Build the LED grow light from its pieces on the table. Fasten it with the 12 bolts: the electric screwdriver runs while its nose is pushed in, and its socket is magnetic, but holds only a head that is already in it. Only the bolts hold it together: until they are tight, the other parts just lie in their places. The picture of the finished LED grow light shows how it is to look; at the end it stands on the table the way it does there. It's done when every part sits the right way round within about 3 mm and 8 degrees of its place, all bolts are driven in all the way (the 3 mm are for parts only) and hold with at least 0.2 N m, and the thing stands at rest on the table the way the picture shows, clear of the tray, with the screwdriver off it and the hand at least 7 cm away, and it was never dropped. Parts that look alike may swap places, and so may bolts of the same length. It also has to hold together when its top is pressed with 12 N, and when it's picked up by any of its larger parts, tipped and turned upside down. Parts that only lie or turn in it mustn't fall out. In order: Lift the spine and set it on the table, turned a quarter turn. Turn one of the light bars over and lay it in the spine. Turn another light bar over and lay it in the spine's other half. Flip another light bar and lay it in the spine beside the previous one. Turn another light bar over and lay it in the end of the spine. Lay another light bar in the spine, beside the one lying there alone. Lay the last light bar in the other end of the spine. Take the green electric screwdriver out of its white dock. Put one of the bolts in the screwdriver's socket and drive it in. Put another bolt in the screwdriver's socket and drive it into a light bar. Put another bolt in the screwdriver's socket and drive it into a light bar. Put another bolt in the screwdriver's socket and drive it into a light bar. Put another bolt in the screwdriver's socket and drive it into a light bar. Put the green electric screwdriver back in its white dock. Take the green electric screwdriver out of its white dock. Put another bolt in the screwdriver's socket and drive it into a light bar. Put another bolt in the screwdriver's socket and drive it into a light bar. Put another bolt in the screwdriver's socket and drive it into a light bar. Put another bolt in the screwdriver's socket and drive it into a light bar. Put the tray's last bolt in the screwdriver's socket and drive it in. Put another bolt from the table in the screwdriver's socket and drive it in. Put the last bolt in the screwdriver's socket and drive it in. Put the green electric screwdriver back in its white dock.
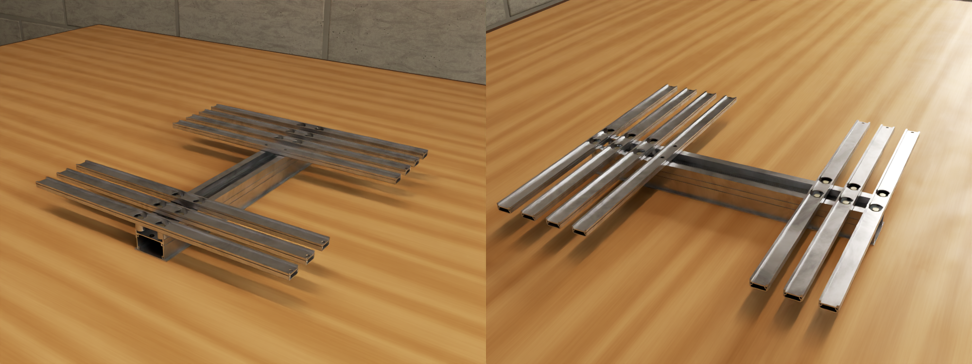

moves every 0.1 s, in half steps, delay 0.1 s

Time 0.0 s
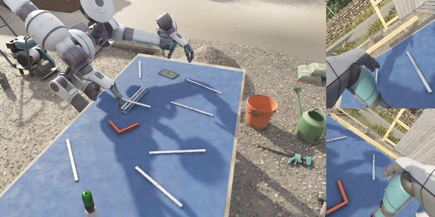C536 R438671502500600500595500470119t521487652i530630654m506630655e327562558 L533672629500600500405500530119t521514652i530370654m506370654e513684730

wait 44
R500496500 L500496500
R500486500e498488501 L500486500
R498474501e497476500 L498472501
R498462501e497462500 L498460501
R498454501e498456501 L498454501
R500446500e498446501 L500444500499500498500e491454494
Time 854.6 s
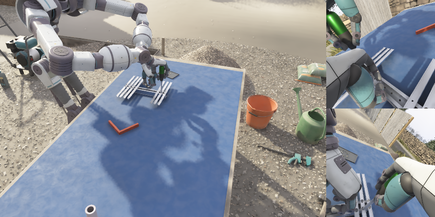C536 R502699615516599507578483560016t524540652i533575654m508580654e381633532 L480728627494598480432511572000t524455633i527428636m509446593e457638765

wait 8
Rt497527489
hold
hold
hold
Rt497528489
hold
hold
hold
hold
hold
hold
hold
R500500497
hold
R499500499501500501500m500479490
R499500501
hold
R500500503
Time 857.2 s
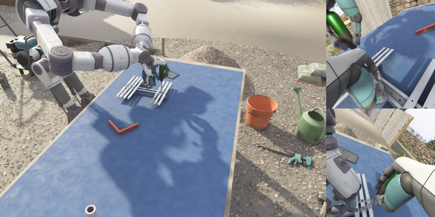C536 R502699614515599508578483560016t524540652i534575654m508580654e381633532 L480728627494598480432511572000t524455633i527428636m509446593e457638765

hold
R500500503
R500500503
hold
R500500503
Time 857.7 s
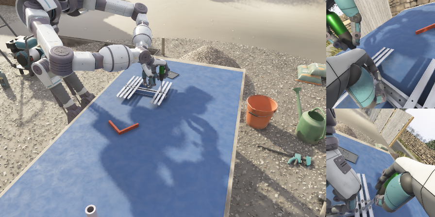C536 R502699615515599508578483560016t524540652i534575654m508580654e381633532 L480728627494598480432511572000t524455633i527428636m509446593e457638765

hold
hold
R499500499
R500502497
R501502496
R500498500
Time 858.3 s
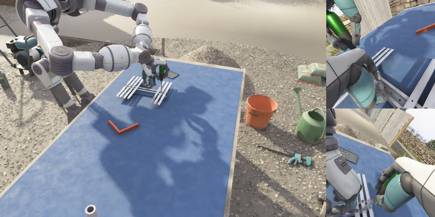C536 R502699615515599508578483560016t524540652i534575654m508580654e381633532 L480728627494598480432511572000t524455633i527428636m509446593e457638765

R500498500
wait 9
Rt498528489
hold
hold
hold
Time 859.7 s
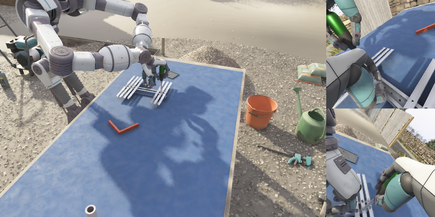C536 R502699615515599508578483560016t524540652i534575654m508580654e381633532 L480728627494598480432511572000t524455633i527428636m509446593e457638765

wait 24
R499498499
R499500499i498494498
R499500499
Rt499528489
R500500500
hold
R501500501i499493498
hold
R501500501
R501500501
hold
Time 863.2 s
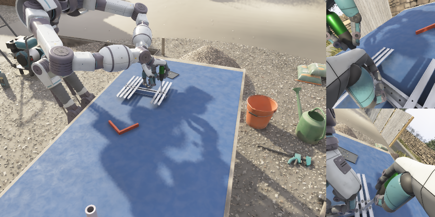C536 R502699615515599508578483560016t524540652i533575654m508580654e381633532 L480728627494598480432511572000t524455633i527428636m509446593e457638765

R499500501i499494498
hold
R496500499501500499500
hold
R499500496
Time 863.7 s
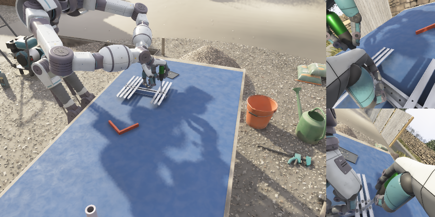C536 R502699615516598508578483560016t524540652i533575654m508580654e380634532 L480728627494598480432511572000t524455633i527428636m509446593e457638765

hold
R503500497
R503500500
R504500501
hold
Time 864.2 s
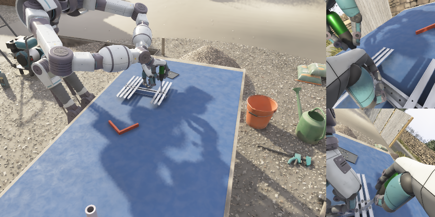C536 R503699615515598508578483560016t524540652i533575654m508580654e381634532 L480728627494598480432511572000t524455633i527428636m509446593e457638765

R501500501
R499500501
R497502500
R499502499
R500498500
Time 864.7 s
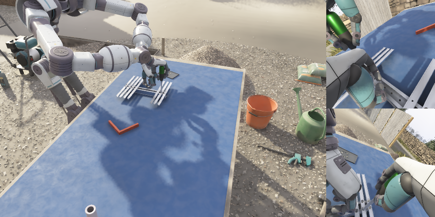C536 R502699615516598508578483560016t524540652i533575654m508580654e380634532 L480728627494598480432511572000t524455633i527428636m509446593e457638765

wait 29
Rt498527489
hold
Rt498528489
hold
hold
hold
hold
hold
R499498499
R499496499
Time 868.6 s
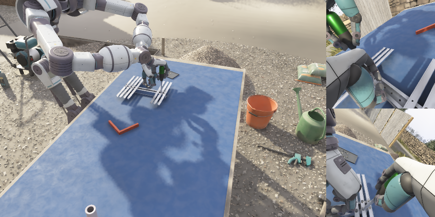C536 R502699615515598508578483560016t524540652i533575654m508580654e380634532 L480728627494598480432511572000t524455633i527428636m509446593e457638765

R500494500
hold
hold
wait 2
R500500500
R500502500
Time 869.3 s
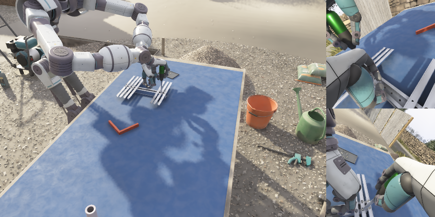C536 R503699615515598508578483560016t524540652i533575654m508580654e381634532 L480728627494598480432511572000t524455633i527428636m509446593e457638765

hold
R499500501
R499500501
R500502500
R500502497
R500498500
R500498500
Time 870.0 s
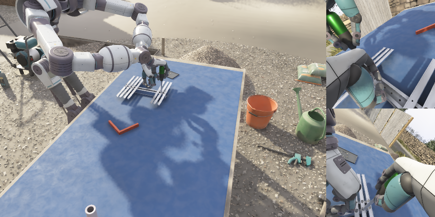C536 R502699615515598508578483560016t524540652i533574654m508580654e380634532 L480728627494598480432511572000t524455633i527428636m509446593e457638765

hold
hold
hold
hold
hold
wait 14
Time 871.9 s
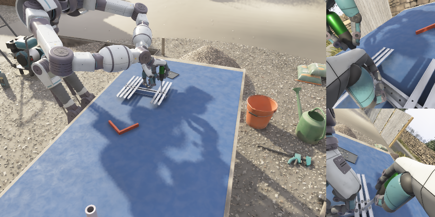C536 R503699615515598508578483560016t524540652i533575654m508580654e381634532 L480728627494598480432511572000t524455633i527428636m509446593e457638765

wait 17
Ri498493498
hold
R499498499
R500500497
hold
R500500500
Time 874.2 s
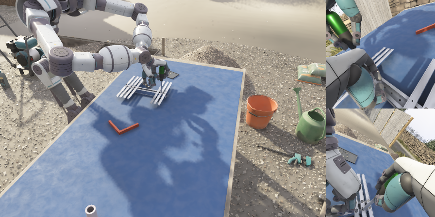C536 R503699614515598509578483560016t524540652i533575654m508580654e380634532 L480728627494598480432511572000t524455633i527428636m509446593e457638765

R499500501
R499500504
Ri499494498
hold
R499500501
hold
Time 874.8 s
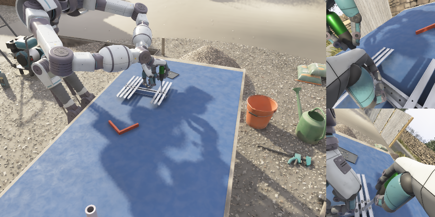C536 R502699615516598508578483560016t524540652i533575654m508580654e381634532 L480728627494598480432511572000t524455633i527428636m509446593e457638765

R499500501
R499498499
hold
R499496496
R501498496
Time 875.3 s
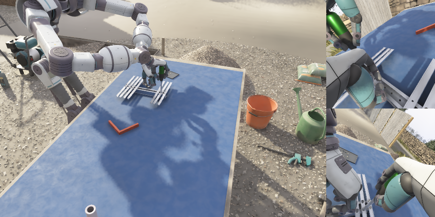C536 R502699615515598508578483560016t524540652i533575654m508580654e380634532 L480728627494598480432511572000t524455633i527428636m509446593e457638765

hold
R503498500
R503498503
R503498503
R502498504
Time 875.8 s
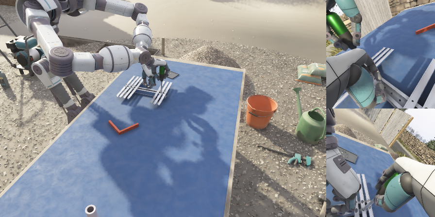C536 R503699615515598508578483560016t524540652i533575654m508580654e381634532 L480728627494598480432511572000t524455633i527428636m509446593e457638765

hold
R497498503
R496498499
hold
R499500499
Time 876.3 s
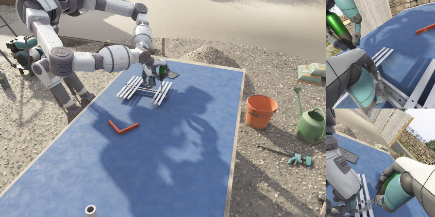C536 R502699615516598508578483560016t524540652i533575654m508580654e380634532 L480728627494598480432511572000t524455633i527428636m509446593e457638765

hold
R501502499
hold
hold
R499500501
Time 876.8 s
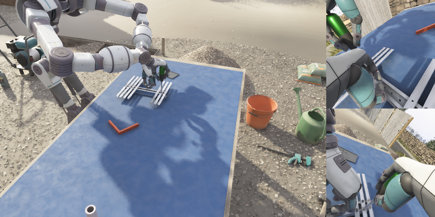C536 R503700615515598508578483560016t524540652i533575654m508580654e380635532 L480728627494598480432511572000t524455633i527428636m509446593e457638765

hold
R500502500
hold
R500498500
hold
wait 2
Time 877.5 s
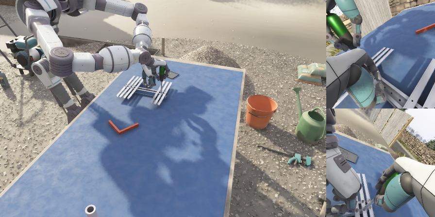C536 R503700615515598508578483560016t524540652i533575654m508580654e381635532 L480728627494598480432511572000t524455633i527428636m509446593e457638765

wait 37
R499500499
hold
hold
hold
R499500501
hold
R499500501
R499500501
hold
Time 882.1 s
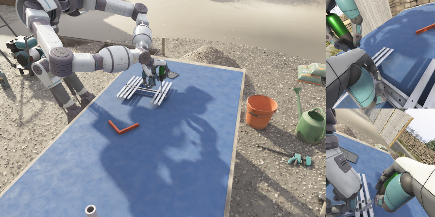C536 R502700615516598508578483560016t524540652i533575654m508580654e380635532 L480728627494598480432511572000t524455633i527428636m509446593e457638765

R501500499
hold
hold
hold
hold
hold
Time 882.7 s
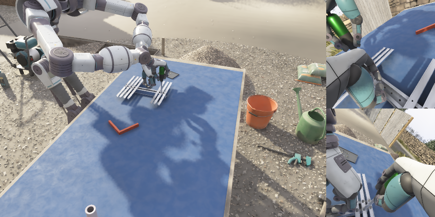C536 R503700615515598508578483560016t524540652i533575654m508580654e380635532 L480728627494598480432511572000t524455633i527428636m509446593e457638765

hold
hold
hold
hold
hold
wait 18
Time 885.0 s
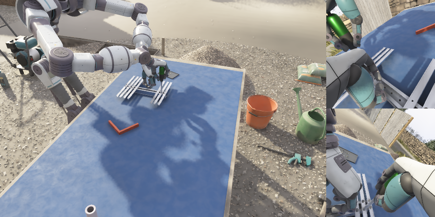C536 R503700615516598508578483560016t524540652i533575654m508580654e380635532 L480728627494598480432511572000t524455633i527428636m509446593e457638765

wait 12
R500502500
R500504500
R500508500
R499510499
R499512499
R501512499
R501514499
hold
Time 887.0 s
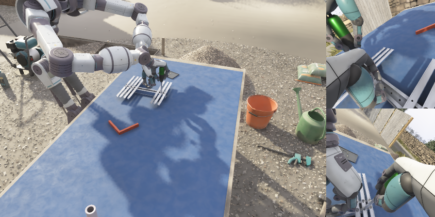C536 R503701615516598509578482560016t524540652i533575654m508580654e380636532 L480728627494598480432511572000t524455633i527428636m509446593e457638765

hold
hold
hold
R500512500
hold
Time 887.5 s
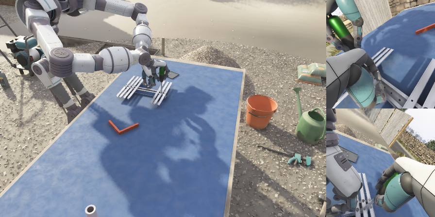C536 R503701615516598509578482560016t524540652i533575654m508580654e380636532 L480728627494598480432511572000t524455633i527428636m509446593e457638765

hold
hold
R499508499
R499504499
R501500499
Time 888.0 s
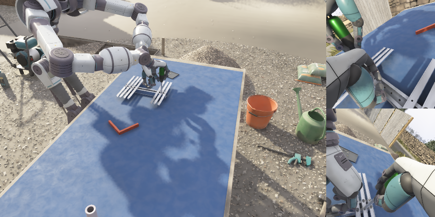C536 R502701615516598508578482560016t524540652i533575654m508580654e380636532 L480728627494598480432511572000t524455633i527428636m509446593e457638765

R501500499
R500500500
R500500500
R500500500
hold
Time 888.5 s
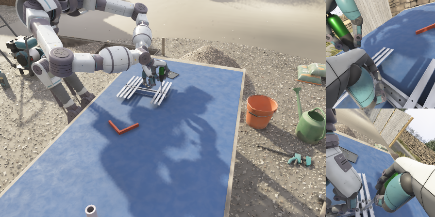C536 R503701615516598508578483560016t524540652i533575654m508580654e380635532 L480728627494598480432511572000t524455633i527428636m509446593e457638765

hold
hold
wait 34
R499504499
R499506499
R500508500
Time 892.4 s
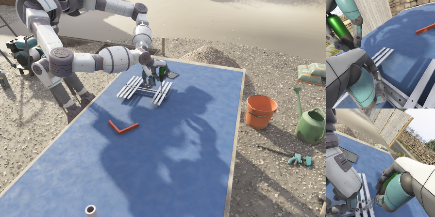C536 R502701615516598509578482560016t524540652i533575654m508580654e380636532 L480728627494598480432511572000t524455633i527428636m509446593e457638765

R501512499
R501512499
R500512500
R500512500
hold
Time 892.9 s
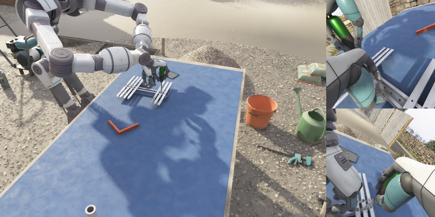C536 R503702615516598509578482560016t524540652i533575654m508580654e380636533 L480728627494598480432511572000t524455633i527428636m509446593e457638765

hold
hold
hold
R501510499
R501512499
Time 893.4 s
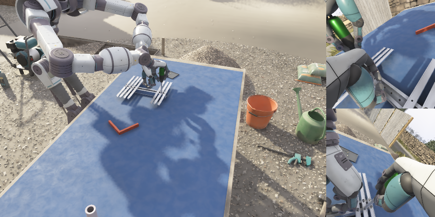C536 R503702615516598508578482560016t524540652i533575654m508580654e380636533 L480728627494598480432511572000t524455633i527428636m509446593e457638765

hold
hold
R500510500
hold
hold
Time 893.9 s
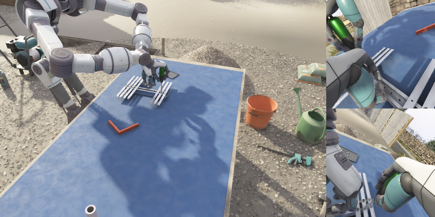C536 R502702615515598509577482561017t518540652i533573654m509582655e380636533 L480728627494598480432511572000t524455633i527428636m509446593e457638765

R501510496t505529489
Rt507530489i500498499
Ri499495498m499476489
Rt503530488i499493498
hold
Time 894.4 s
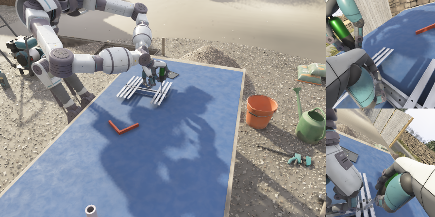C536 R503702615516598509578482560017t522541652i533574654m510581654e380636533 L480728627494598480432511572000t524455633i527428636m509446593e457638765

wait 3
Rt503530489
hold
hold
R500512500t502518494i499496499m498486495
Rt500503499i500499500m500497499
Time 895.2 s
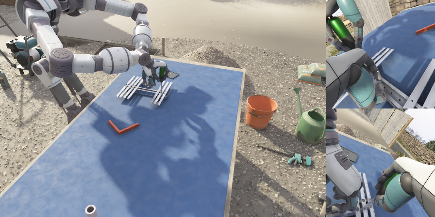C536 R503702615516598508578482560017t522540652i534574654m510581655e380636533 L480728627494598480432511572000t524455633i527428636m509446593e457638765

Rt500499500i500501500m501500500
Rm501501500
Rt499500500i500501500
Rt500499500i500501500m500501500
Rt500496500i500504500m500503500
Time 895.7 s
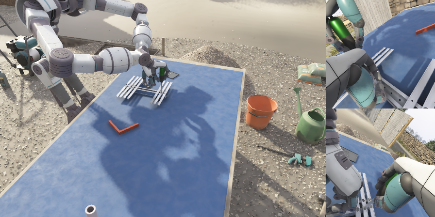C536 R503702615516598508578482560021t522538653i534576654m511584655e380636533 L480728627494598480432511572000t524455633i527428636m509446593e457638765

Rt500494500i499508500m499504499
Rt499495500i499508500
Ri500504500m499500499
Rm499498500
Rm500497500
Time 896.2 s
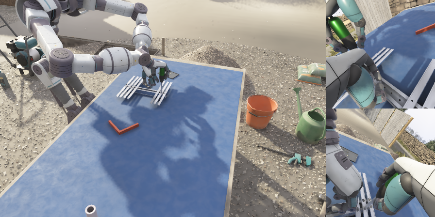C536 R503702615516598508578482560032t522532653i534584654m509586654e380636533 L480728627494598480432511572000t524455633i527428636m509446593e457638765

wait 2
Rm500498500
R500510497
R501510496m499498500
R503510494
R503510494
R503510494
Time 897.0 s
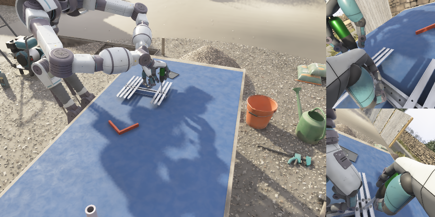C536 R503702614516598509578482560032t521532653i534584654m509584655e380636533 L480728627494598480432511572000t524455633i527428636m509446593e457638765

R503512494
R506512494m500498500
hold
Rt500500501
R499510499t500501501i500498501
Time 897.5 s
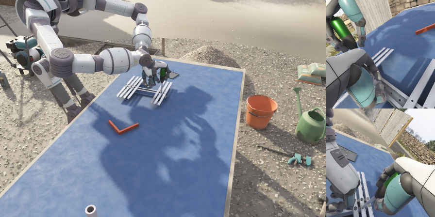C536 R504702613516598509578482560031t521532653i534584654m509583655e380637533 L480728627494598480432511572000t524455633i527428636m509446593e457638765

Rt500504500i500496500m500500499
Rt500506500i500495500
Rt500505500i500494500
Rt500504500i500499500m501500500
Rt501509497i499495498m500496499
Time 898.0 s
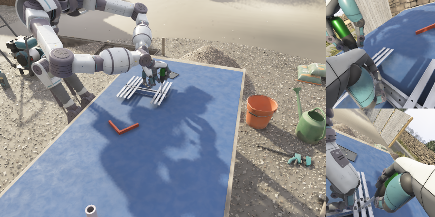C536 R504702613516598509578482560025t522537654i534580655m509584654e380636533 L480728627494598480432511572000t524455633i527428636m509446593e457638765

Rt502522493i498488496m500489497
Rt503533487i497482494m499484494
R500510500t503533487i497482494m499484494
Ri497482494m499484494
hold
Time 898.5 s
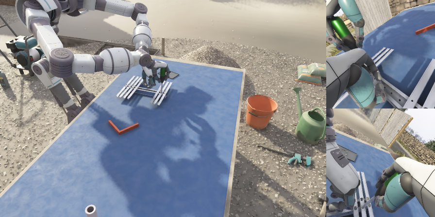C536 R504702613516598509578482560021t522539653i534579654m509582654e380636533 L480728627494598480432511572000t524455633i527428636m509446593e457638765

Rt503530488i497483494m499486494
Rt503529489i498484495m499486495
Rt503528490i498485495m500487495
Rt503527490
Rt503526491m500488495
Rt502525491i497486495
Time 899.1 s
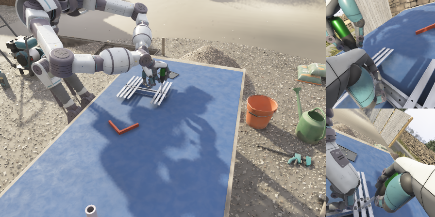C536 R504702613516598509578482560021t522539653i534579654m509582654e380636533 L480728627494598480432511572000t524455633i527428636m509446593e457638765

Ri497486496
Rt502524492m499488496
hold
hold
Ri498487496m500489496
Rt502523492
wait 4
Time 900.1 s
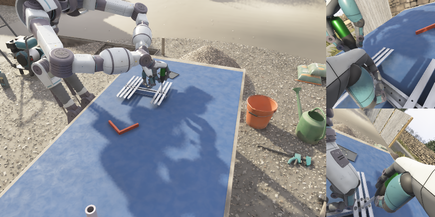C536 R504702613516598509578482560021t522539653i534579655m509582654e380637533 L480728627494598480432511572000t524455633i527428636m509446593e457638765

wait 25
Rt502522493
hold
hold
hold
hold
hold
hold
hold
hold
hold
hold
hold
hold
hold
hold
Rt501522493
hold
hold
hold
hold
hold
hold
hold
hold
hold
hold
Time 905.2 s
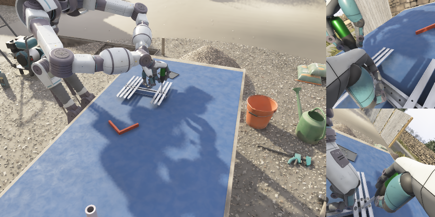C536 R504702613516598509578482560021t521538653i534579655m509582654e380637533 L480728627494598480432511572000t524455633i527428636m509446593e457638765

hold
Rt502522493
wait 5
L500504494
R499508499 L498506487
R499506499 L494508477
L492510473
R501506499 L492512473
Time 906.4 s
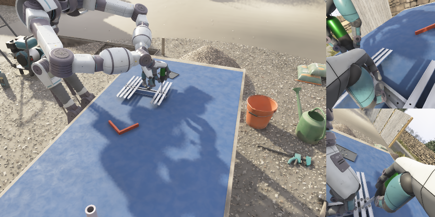C536 R504702613516598509578482560021t521538653i534579655m509582654e380636533 L479730622494598480432510572000t524455633i527428636m509446593e457640762

R501504499 L495512479
L498510490
R500502500 L498510496
R499500499 L500510500
R499500499 L500510500
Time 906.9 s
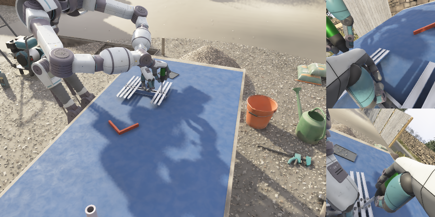C536 R504701613516598509578482560021t521538653i534579655m509582654e380636533 L478732620494598480432511572000t524455633i527428636m509446593e457642759

R499500499m500489495 L500508500
L500508500
L500508500
L500510500
R501498499 Lt500501501
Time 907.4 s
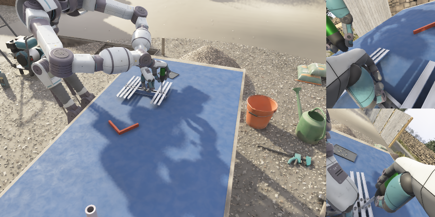C536 R504701613516598508578482560021t521538653i534579655m509582654e380636532 L478733620494598480432511572000t524455632i527428636m509446593e457643759

Lt500502501
R501496499 Lt500502502
R500494500
R500490500
R500488500 L499508499
R500484500 L499504499t499502503
R500484500e504486498 L499500499
